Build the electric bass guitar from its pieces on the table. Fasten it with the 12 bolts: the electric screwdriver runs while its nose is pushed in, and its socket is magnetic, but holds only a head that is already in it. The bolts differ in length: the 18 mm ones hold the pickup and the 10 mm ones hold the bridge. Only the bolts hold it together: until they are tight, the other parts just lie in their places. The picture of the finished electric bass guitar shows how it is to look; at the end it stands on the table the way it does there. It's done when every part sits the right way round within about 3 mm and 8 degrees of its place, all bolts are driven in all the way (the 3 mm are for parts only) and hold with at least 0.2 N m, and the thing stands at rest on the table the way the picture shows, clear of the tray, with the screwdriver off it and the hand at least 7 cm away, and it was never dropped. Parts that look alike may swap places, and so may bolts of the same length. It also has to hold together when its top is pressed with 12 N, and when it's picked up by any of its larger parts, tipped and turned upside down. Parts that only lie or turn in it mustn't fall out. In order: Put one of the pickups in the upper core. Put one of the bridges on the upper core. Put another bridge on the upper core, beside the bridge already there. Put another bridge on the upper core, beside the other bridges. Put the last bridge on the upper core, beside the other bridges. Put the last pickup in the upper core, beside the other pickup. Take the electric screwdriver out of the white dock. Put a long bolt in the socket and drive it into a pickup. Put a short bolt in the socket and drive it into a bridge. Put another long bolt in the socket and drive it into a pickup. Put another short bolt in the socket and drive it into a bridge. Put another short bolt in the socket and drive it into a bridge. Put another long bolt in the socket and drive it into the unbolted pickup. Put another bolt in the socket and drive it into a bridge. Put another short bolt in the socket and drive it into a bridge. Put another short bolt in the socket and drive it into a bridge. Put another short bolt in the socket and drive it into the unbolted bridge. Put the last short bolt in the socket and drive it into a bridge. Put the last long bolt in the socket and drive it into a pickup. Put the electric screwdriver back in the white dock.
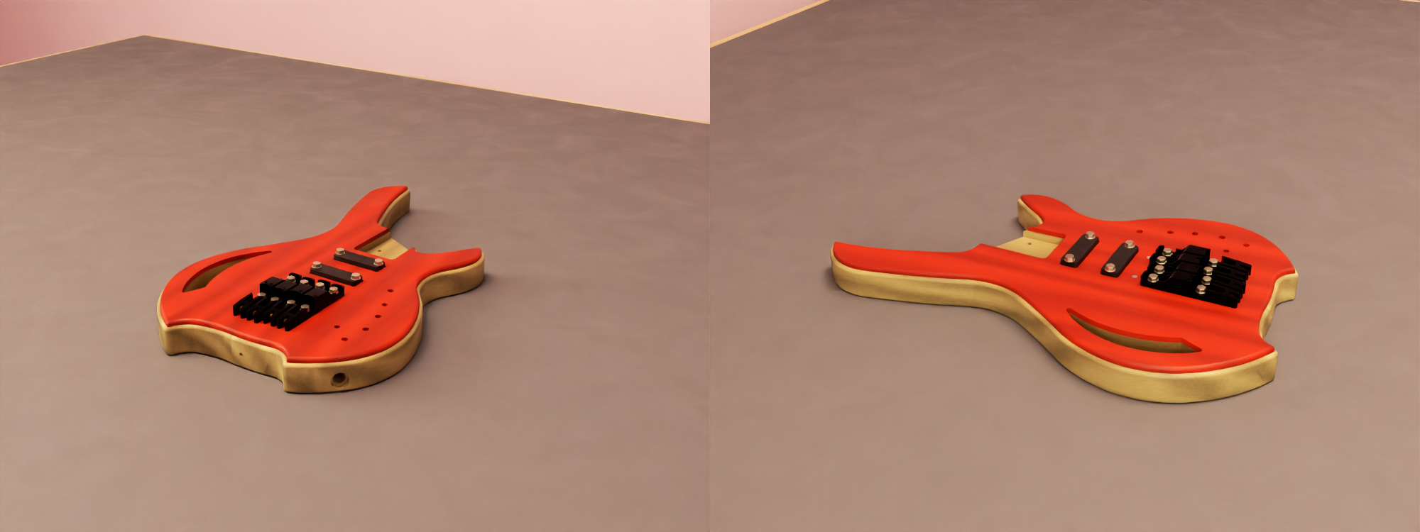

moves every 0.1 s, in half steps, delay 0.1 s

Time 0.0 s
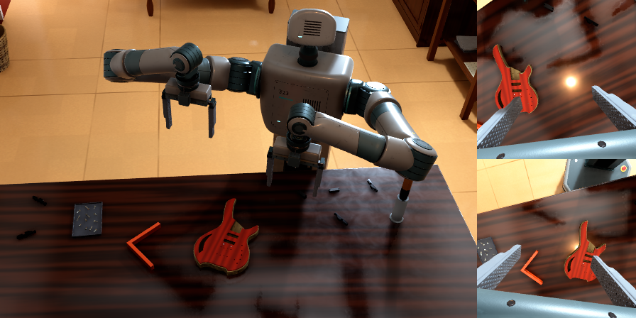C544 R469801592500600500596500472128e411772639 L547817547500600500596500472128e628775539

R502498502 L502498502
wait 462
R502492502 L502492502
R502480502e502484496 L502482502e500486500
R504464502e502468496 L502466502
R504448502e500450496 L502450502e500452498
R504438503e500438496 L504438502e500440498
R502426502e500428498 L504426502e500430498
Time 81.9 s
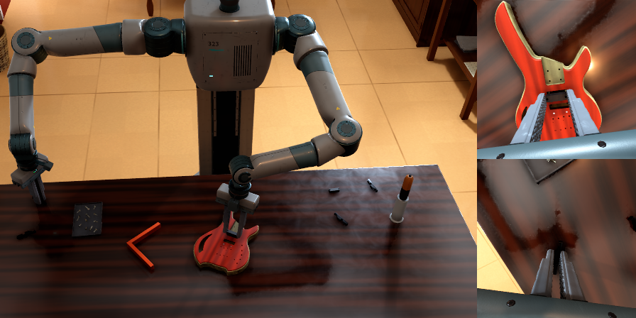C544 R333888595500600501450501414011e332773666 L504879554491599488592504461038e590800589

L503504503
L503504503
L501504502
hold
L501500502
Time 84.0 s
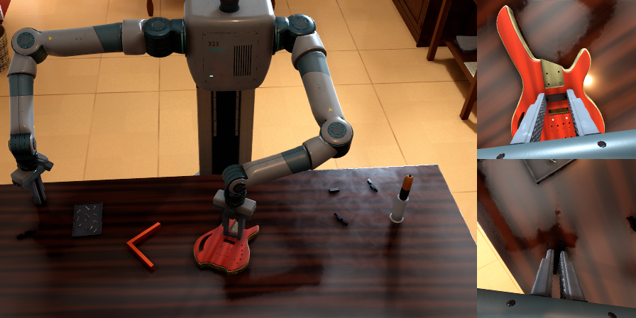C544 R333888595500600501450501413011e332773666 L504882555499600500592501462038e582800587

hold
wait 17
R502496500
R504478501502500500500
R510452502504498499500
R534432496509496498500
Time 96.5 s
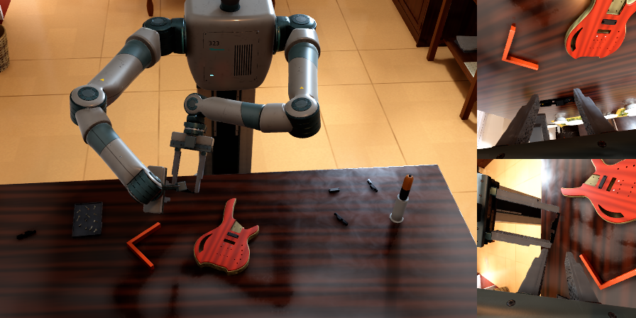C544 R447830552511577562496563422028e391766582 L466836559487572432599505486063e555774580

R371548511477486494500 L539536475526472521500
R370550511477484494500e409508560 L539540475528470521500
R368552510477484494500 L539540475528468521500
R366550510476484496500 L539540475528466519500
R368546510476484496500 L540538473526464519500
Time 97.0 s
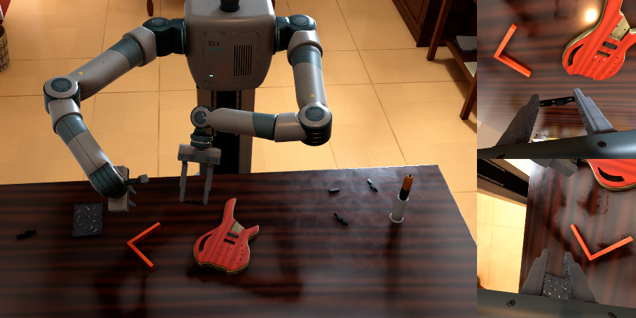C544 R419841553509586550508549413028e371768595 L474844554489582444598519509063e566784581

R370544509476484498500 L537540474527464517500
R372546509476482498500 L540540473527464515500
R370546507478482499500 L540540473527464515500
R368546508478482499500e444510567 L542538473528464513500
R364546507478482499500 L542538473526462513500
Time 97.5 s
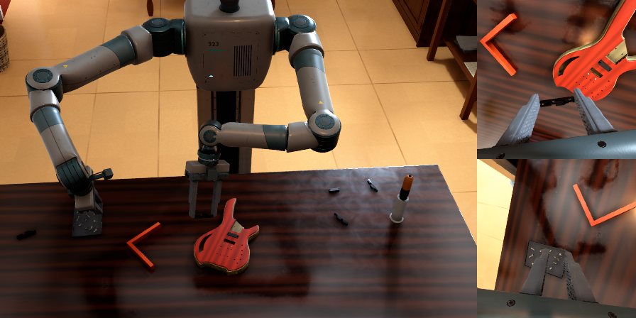C544 R392851554506593535520533408028e356771610 L481852547492591459589526539063e572791583

R364546509478482499500 L539538475526462511500
R364546509477482501500 L539540477525460508500
R366544510477482501500 L537540476525460508500
R366544510477482502500 L535540476525460506500
R368546510477482502500 L535540476526460504500
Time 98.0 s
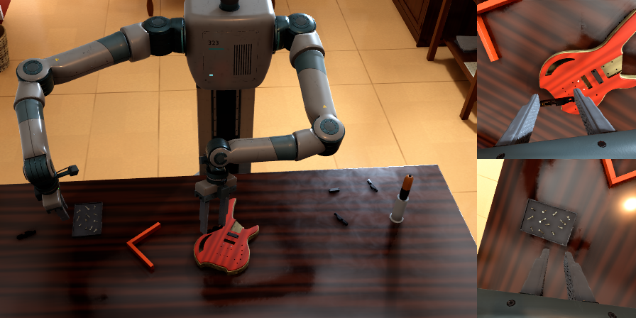C544 R363861556504598521532518407028e346773625 L489861542494597476572521566063e574796585

R371550511477482502500 L534542478524460504500
R377554513477482502500 L534544480524460502500
R384558510479484503500 L531546483522460501500
R410562506481486503500 L526544486521464499500
R442562502487490503500 L520542493519468499500
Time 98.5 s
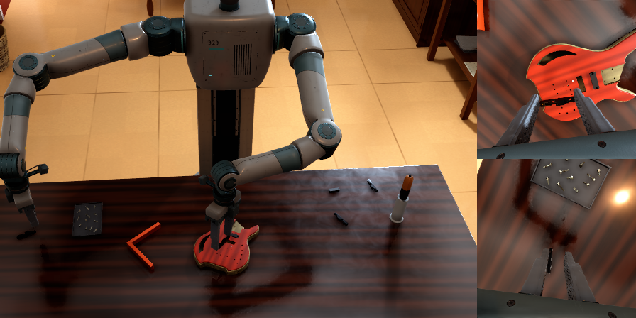C544 R336873557501600505544504410028e341777635 L496870537497600493549508587063e571801585

R473546501491494504500 L514534495513478499500
L508528500
R500506502 L504518501
L503512503
L501506502
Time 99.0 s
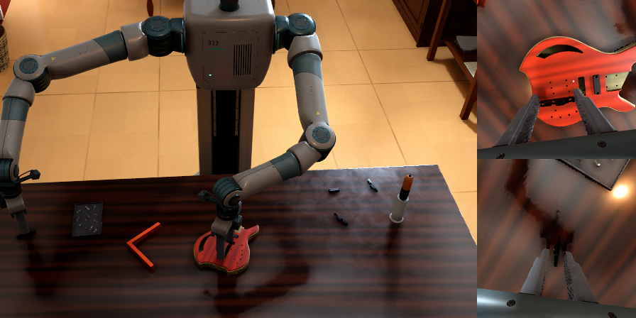C544 R331881557500600500547500412028e341779636 L498877536498600500538501593063e568804586

L501504502
hold
hold
hold
hold
hold
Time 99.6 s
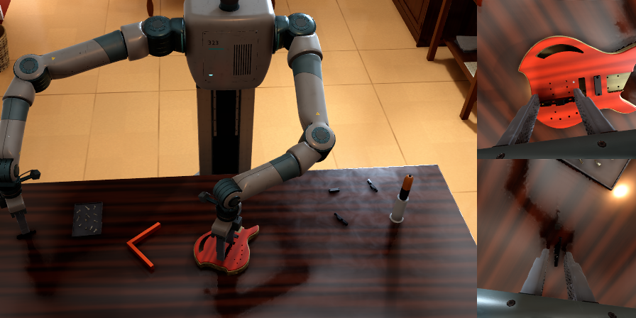C544 R331881557500600500547500412028e341779635 L498878536498600500538501593063e568804586

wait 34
R501502502 L501500502
R502516500500498500500 L503502503500500498500
R502530500 L503506503
R502536500 L503510503
R502532500 L502512500
R504520501 L501512502
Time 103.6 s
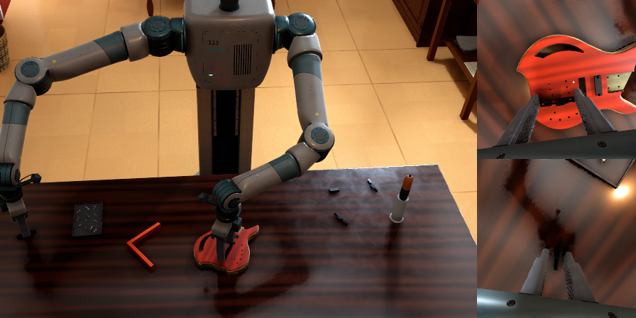C544 R331887557500600501548501412028e342781633 L498880536499600500538500593063e567805586

R501510502 L501508502
R503504503 L503506503
hold
hold
R501498502500500500472
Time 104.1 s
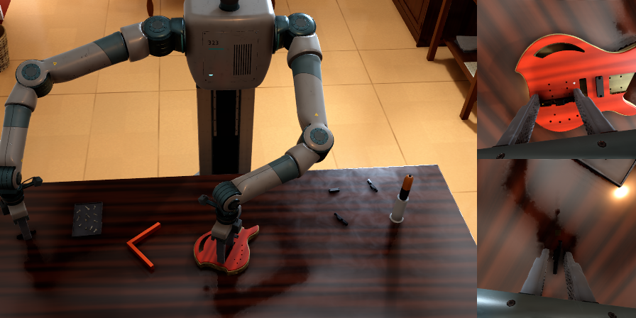C544 R331888557500600500548500412028e343782633 L498881536499600500538500593063e567805587

hold
R501496502
L501500502
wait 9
L506500501
L510500502
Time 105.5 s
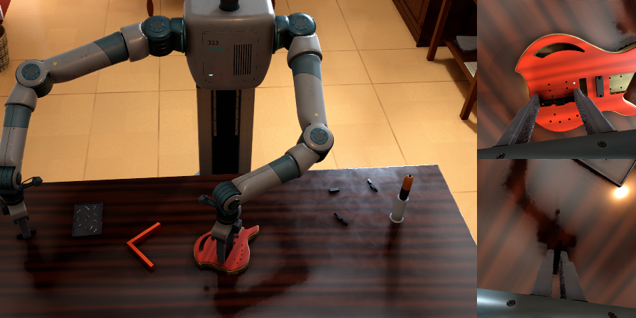C544 R331888557500600501548501412011e343782633 L498881536499600500538500593063e567805587

L508500502
L498498501
L496498499
L499498496
L504500499
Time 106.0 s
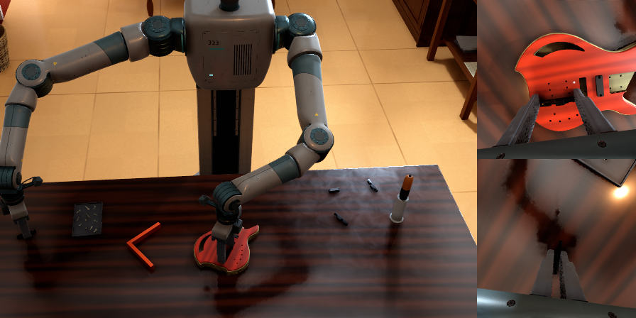C544 R331888557500600501548501412011e343782633 L498881535499600500538500593063e567805587

L502500507
L500500506
L500500500
L502500500
L504500507
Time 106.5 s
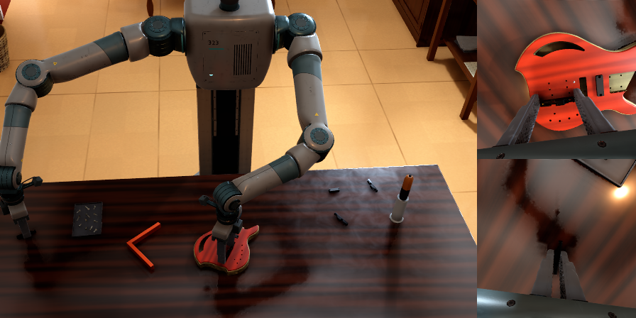C544 R331888557500600500548501412011e343782633 L498882535499600500538500593063e567805587

L502498507
L497498503
L498498500
L504498501
hold
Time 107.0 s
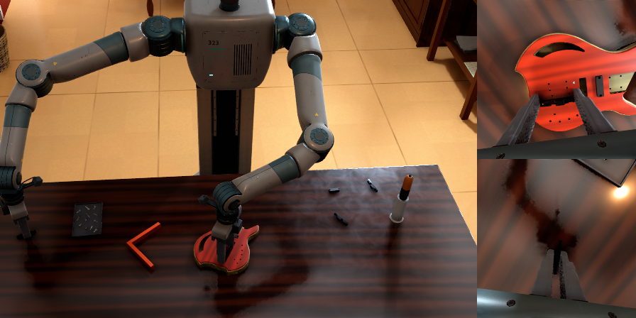C544 R331888557500600501548501412011e343782633 L498881536499600500538500593063e567805587

L505498503
hold
hold
L500500502
hold
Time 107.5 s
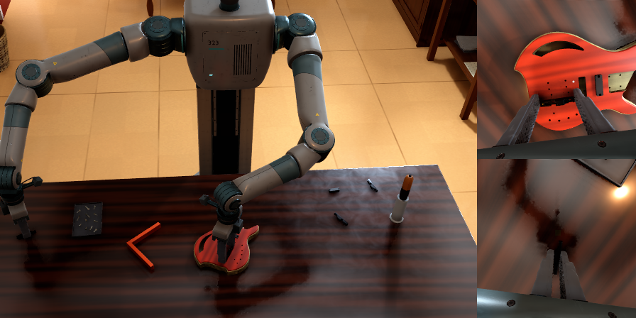C544 R331888557500600501548501412011e343782633 L499881536499600500538500593063e568805587

hold
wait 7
L500500506
hold
L498500500
L499500496
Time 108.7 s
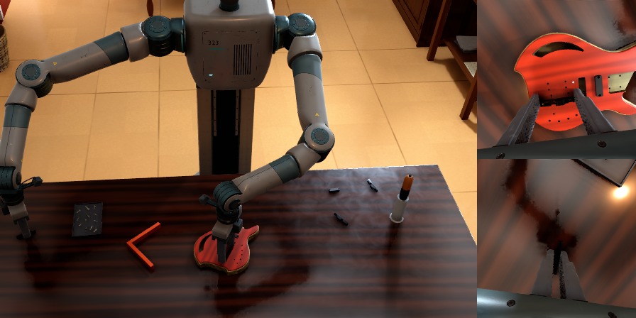C544 R331888557500600501548501412011e343782633 L498881536499600500538500593063e568805587

L501500502
hold
L502500500
L501502496
L504502501
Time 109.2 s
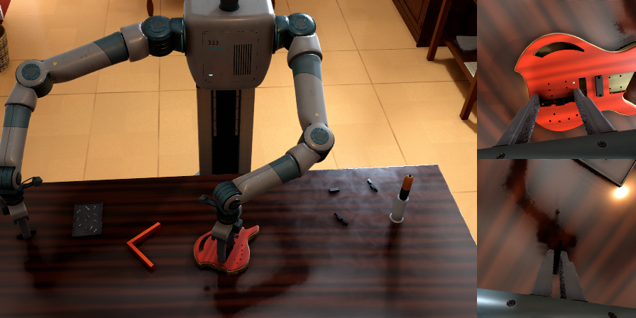C544 R331888557500600501548501412011e343782633 L498881536499600500538500593063e567805587

L505502503
L504502499
L503502497
L503500503
L505500505
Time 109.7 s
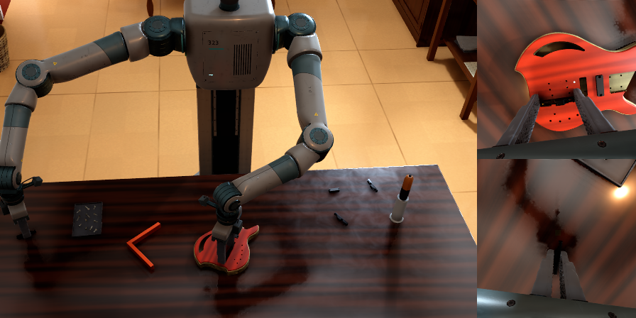C544 R331888557500600501548501412011e343782633 L498882535499600501538500593063e567805586

L502500499
L501500496
L502500499
L502500500
L503500503
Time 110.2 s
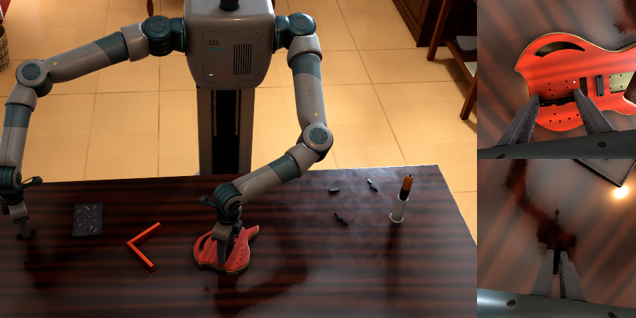C544 R331888557500600500548500412011e343782633 L498882535499600501538500593063e567805587

hold
hold
hold
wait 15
R503492503
R507472504502500500500
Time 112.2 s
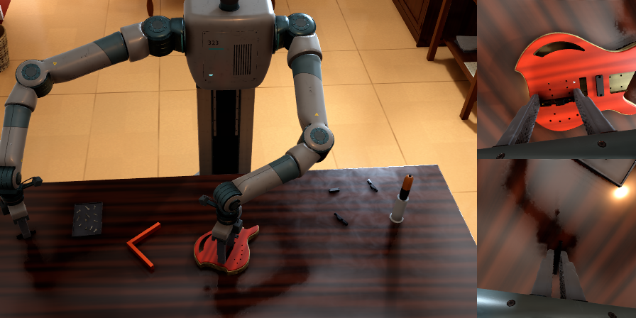C544 R331888557500600501548501412011e343782633 L498882536499600500538500593063e567805587

R519450505504502501500
R552436507510506500500
R588436512514508501500 L503500503498500500514
R618450515520510503500 L503500503500500500508
R632462516520510503500
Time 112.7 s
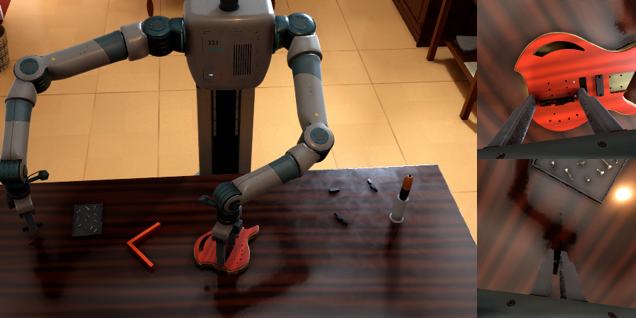C544 R343878559499600507544507411011e342778633 L499882536499600500538500593071e568805587

R640474516522510501500e526496447
R642480517522510501500 L500492502
R646482520522510501500 L500476502496504499500
R646478520522512503500 L497454503494508500500
R644480519522512503500 L492442515486518499500
